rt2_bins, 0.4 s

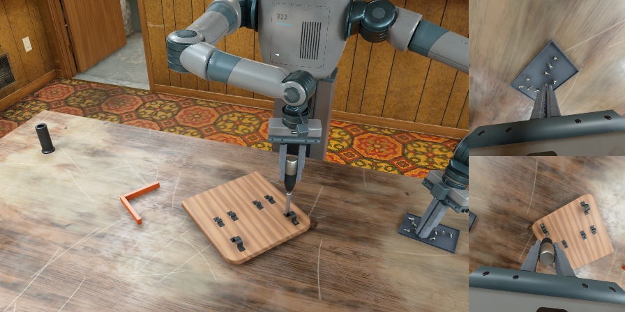R 590 97 169, -1 -1 -100, 25 -97 0, 32. L 532 467 18, 19 -24 -95, 76 65 0, 3. Base. Camera 1486 259 857, -77 -28 -57, -33 94 -1

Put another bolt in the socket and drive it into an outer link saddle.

0 128 127 124 128 128 128 211 128 128 141 129 128 129 254 128 128 128
